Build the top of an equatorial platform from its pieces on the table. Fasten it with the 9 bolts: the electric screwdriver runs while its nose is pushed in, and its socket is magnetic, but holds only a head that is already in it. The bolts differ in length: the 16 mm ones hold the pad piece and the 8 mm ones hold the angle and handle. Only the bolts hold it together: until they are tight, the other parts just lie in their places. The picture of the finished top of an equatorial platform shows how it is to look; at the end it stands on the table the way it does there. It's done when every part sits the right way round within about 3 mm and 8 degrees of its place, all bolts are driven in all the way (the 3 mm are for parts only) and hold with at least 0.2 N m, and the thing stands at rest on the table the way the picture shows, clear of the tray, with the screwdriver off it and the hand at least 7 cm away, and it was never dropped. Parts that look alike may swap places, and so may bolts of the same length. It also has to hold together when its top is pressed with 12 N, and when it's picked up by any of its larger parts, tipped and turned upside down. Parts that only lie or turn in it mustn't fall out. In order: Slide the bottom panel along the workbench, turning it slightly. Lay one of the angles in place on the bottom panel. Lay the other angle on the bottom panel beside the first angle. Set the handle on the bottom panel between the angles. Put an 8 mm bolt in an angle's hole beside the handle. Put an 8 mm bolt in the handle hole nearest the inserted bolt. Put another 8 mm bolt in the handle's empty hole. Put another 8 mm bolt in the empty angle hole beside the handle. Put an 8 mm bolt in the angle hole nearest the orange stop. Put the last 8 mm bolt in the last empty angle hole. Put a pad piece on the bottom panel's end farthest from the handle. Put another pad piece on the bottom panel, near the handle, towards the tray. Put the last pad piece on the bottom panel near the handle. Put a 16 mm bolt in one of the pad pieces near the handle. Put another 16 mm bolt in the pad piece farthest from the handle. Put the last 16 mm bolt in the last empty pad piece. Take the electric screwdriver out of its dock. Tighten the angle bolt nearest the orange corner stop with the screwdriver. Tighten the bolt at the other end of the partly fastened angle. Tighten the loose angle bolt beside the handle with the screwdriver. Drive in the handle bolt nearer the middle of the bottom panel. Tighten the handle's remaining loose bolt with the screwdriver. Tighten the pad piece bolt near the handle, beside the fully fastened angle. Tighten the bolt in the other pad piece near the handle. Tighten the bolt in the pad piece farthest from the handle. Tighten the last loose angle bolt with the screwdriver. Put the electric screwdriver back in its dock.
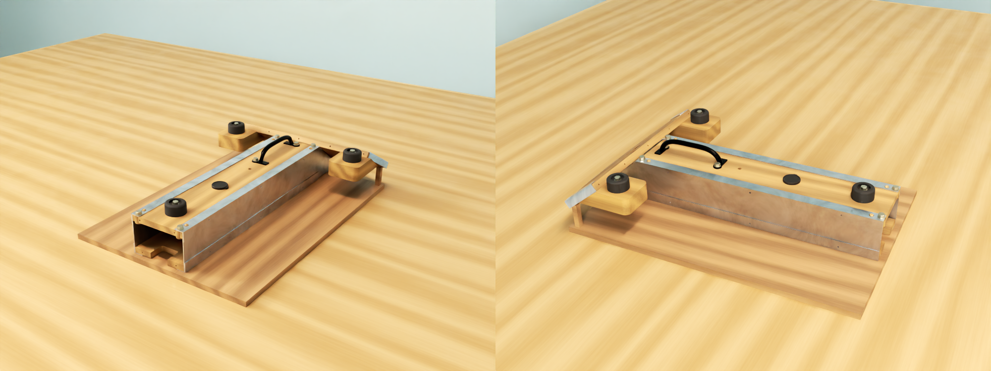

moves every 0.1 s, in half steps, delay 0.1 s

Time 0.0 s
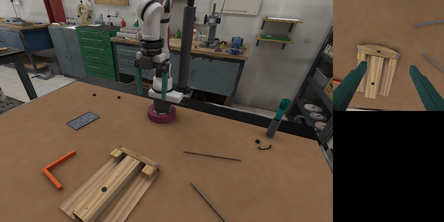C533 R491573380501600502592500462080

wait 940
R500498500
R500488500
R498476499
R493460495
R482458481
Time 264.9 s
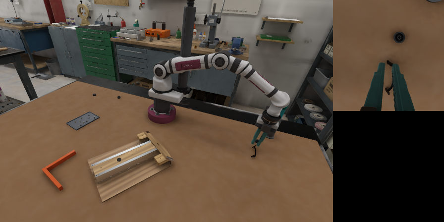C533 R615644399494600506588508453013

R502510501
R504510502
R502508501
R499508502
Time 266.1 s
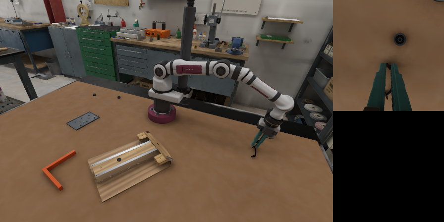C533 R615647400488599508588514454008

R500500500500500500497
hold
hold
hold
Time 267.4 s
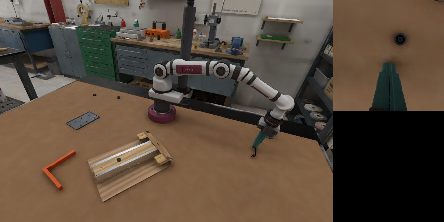C533 R615647400488599508588514454000

hold
hold
hold
hold
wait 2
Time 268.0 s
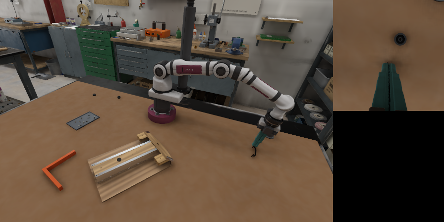C533 R615647400488599508588514454000

hold
hold
hold
hold
hold
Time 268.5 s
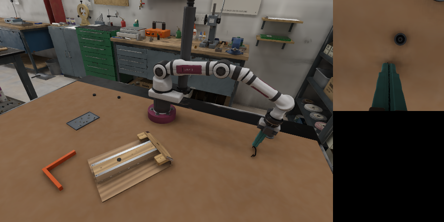C533 R615647400488599508588515454000

hold
hold
hold
hold
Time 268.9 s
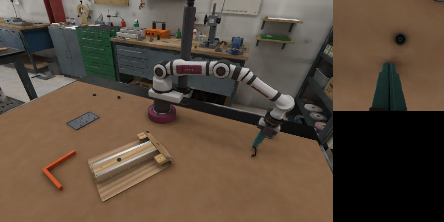C533 R615647400488599508588515454000

hold
hold
hold
hold
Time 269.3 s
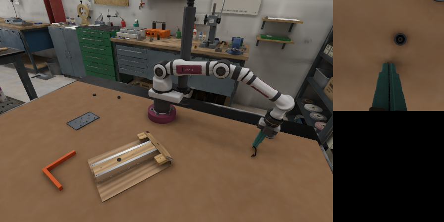C533 R615647400488599508588515454000

hold
hold
hold
hold
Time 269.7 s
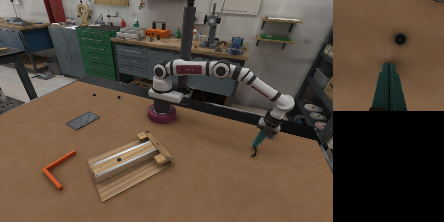C533 R615647400488599508588515454000

hold
hold
hold
hold
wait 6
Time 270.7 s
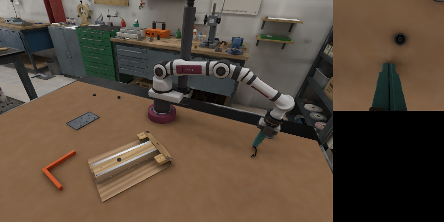C533 R615647400488599508588514454000

R503502499
R501494498
R498484499
R486472496502502501500
R468470493507508505500
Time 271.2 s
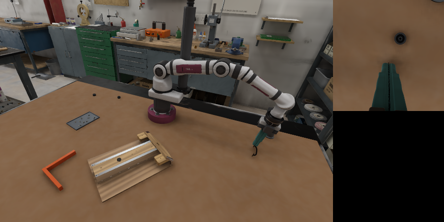C533 R614645400488599508588514454000

R439478485512516514500
R415488481516524520500
R401496478519528523500
R397500476519530523500
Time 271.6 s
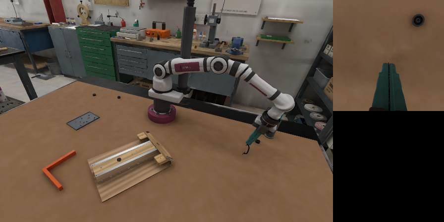C533 R603641397482597516581524447000

R396500478519530523500
R399496482519528523500
R409498484517524522500
R426504484514518519500
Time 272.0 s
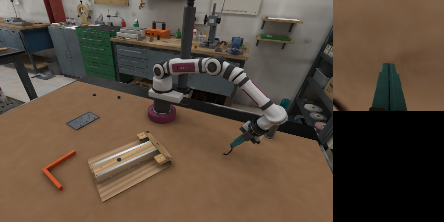C533 R580641392473590535562544435000

R448514489508512512500
R468520493
R484522496
R494520498
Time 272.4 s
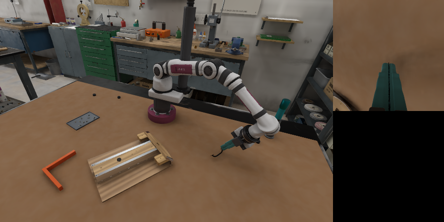C533 R570644390470586542554551433000

R498516499
R498512499
hold
hold
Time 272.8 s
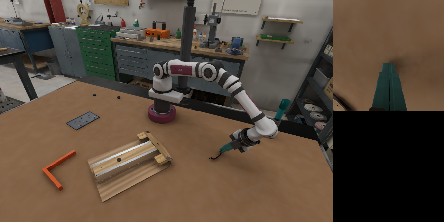C533 R570647390469586542554551433000

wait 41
R500502500
R498506499502500501515
R498508499
hold
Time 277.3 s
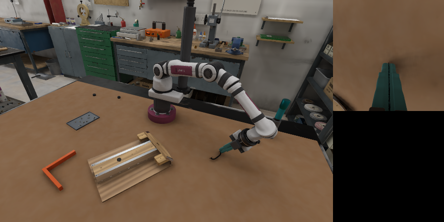C533 R570647389469586541554551433000

hold
hold
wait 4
R501498498
R501494498
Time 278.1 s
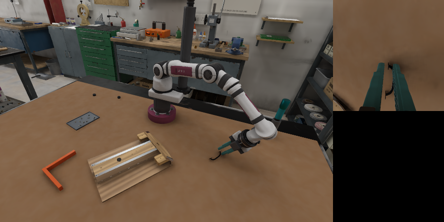C533 R570648389469585542554552434015

R503492497
R503490497
R503492497
hold
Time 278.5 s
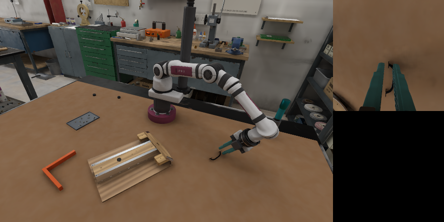C533 R570646389469585542554552434015

hold
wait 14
R500498500500502500500
R502492496497504501500
R502486494496510505500
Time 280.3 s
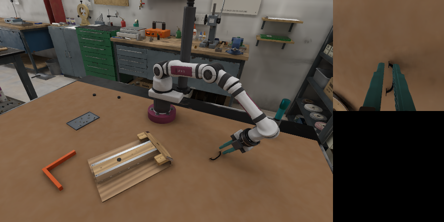C533 R570646389470585542553552433015

R502484496493522512500
R501484498488534519500
R501482498483546525500
R501482498479554530500
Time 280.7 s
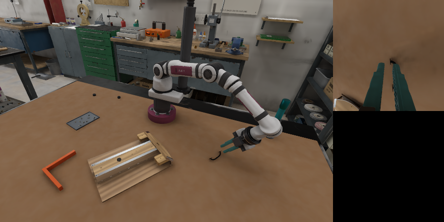C533 R570643388469585542539552424015

R498482499478558532500
R501482498478558532500
R505490493478558532500
R506502492480560533500
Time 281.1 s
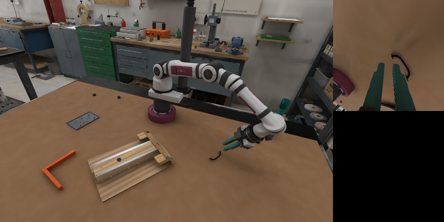C533 R570638387466585541488540409015

R504514495478560532500
R502520496479558530500
R501520498479556530500
R500518500480550526500
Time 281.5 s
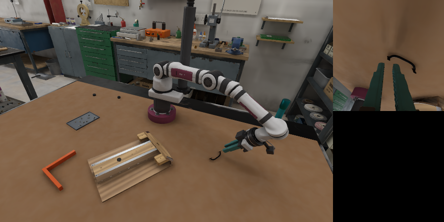C533 R570640387465583543444518419015

R500520504484542522500
R500522506489530517500
R497520507494516508500
R495516507
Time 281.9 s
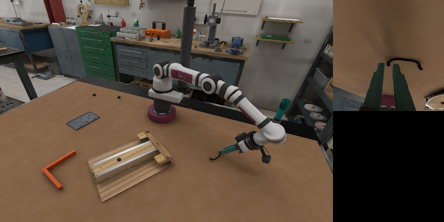C533 R570644388464582544423500436015

hold
hold
hold
hold
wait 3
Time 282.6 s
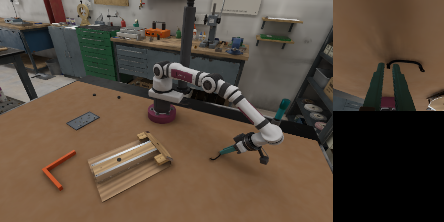C533 R569645389465583544422501437015

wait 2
R500502500
R499504502
R497506503
R497506503
R497506503
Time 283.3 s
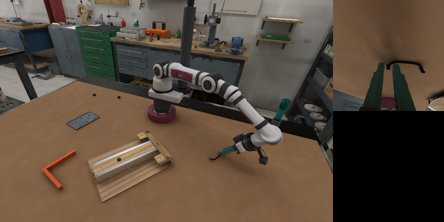C533 R569646389465583544423501437015

R497506503
R497506503
R497504501
hold
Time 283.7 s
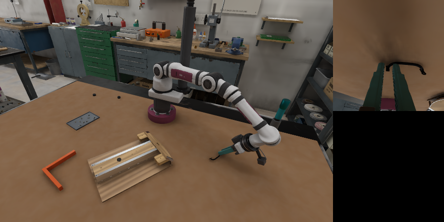C533 R568648390465583544423501437015

hold
R502500501500500500495
hold
R500500500500500500497
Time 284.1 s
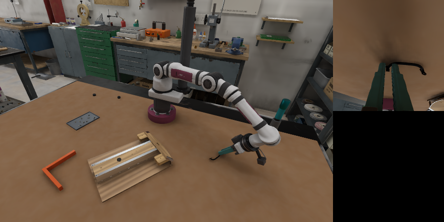C533 R568648390465583544422501437010

hold
R500500500500500500497
hold
hold
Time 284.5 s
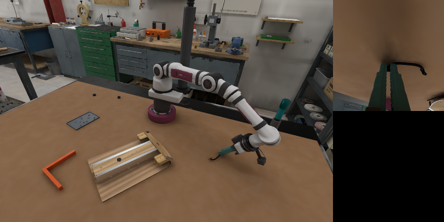C533 R568648390465583544423501437006

R500500500500500500505
hold
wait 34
R500498500
R500490500
